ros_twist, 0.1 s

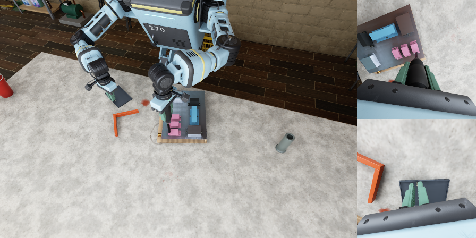R 523 -165 42, 0 0 -100, -29 -96 0, 10. L 630 214 185, -1 1 -100, 97 -23 -1, 37. Base. Camera 1094 458 857, -55 -23 -81, -34 94 -3

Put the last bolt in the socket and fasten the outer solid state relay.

right_twist: {linear: {x: 0.000, y: 0.000, z: 0.000}, angular: {x: 0.00, y: 0.00, z: 0.00}}
right_gripper: {position: 0.010}
left_twist: {linear: {x: -0.008, y: -0.001, z: 0.000}, angular: {x: 0.00, y: 0.00, z: 0.00}}
left_gripper: {position: 0.027}
cmd_vel: {linear: {x: 0.000, y: 0.000}, angular: {z: 0.00}}
